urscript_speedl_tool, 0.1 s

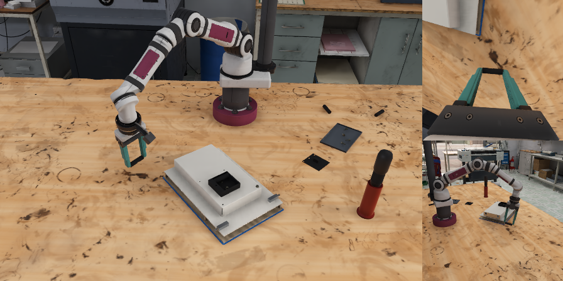R -227 746 918, -3 98 21, -72 13 -68, 48. Camera 815, 0 60 80, 100 0 0

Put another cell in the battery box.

speedl(in_tool([0.069, -0.020, -0.025, -0.06, 0.05, -0.66]), a=5)
rq_move(134)
